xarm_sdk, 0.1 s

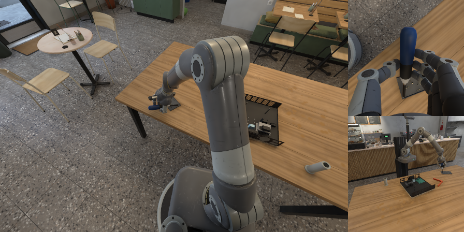R 541 380 69, 8 31 -95, 83 51 24, 25, tips 0 -24 176, 30 24 177, 0 25 177, -30 24 178. Base. Head 12 56. Camera 10 172 787, 55 12 -83, 21 -98 0
arm.set_servo_cartesian([541.5, 380.0, 69.1, 165.9, -12.5, 124.9])
arm.set_gripper_position(142)
arm.move_thumb(0.0, -24.2, 175.5)
arm.move_index(30.3, 24.4, 177.1)
arm.move_middle(0.0, 24.5, 177.3)
arm.move_ring(-30.3, 24.2, 177.8)
base.move(0.0, 0.0, 0.0)
head.move(12.0, 56.0)

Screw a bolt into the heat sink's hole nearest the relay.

arm.set_servo_cartesian([545.5, 381.0, 80.0, 165.8, -12.7, 125.0])
arm.set_gripper_position(58)
arm.move_thumb(0.0, -0.9, 166.3)
arm.move_index(30.3, 11.9, 172.7)
arm.move_middle(0.0, 12.1, 173.7)
arm.move_ring(-30.3, 11.2, 174.3)
